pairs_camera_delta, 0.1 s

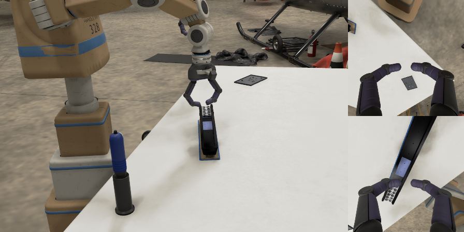R 96 -33 1270, 6 92 38, -94 18 -29, 18, tips 0 -18 130, 0 17 130. L 59 -336 1639, 6 93 37, -45 -30 84, 19, tips 0 18 129, 0 -17 131. Base. Camera 558, -6 -93 -37

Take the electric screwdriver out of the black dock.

R: position x=+1 y=-3 z=-2 rotation rx=-1.4 ry=-19.7 rz=-7.8 grip=+1 thumb thumb_x=+0 thumb_y=+0 thumb_z=+0 index index_x=+0 index_y=+0 index_z=+0 | L: position x=+0 y=+1 z=+0 rotation rx=+0.0 ry=-0.1 rz=+0.0 thumb thumb_x=+0 thumb_y=+0 thumb_z=+0 index index_x=+0 index_y=+0 index_z=+0
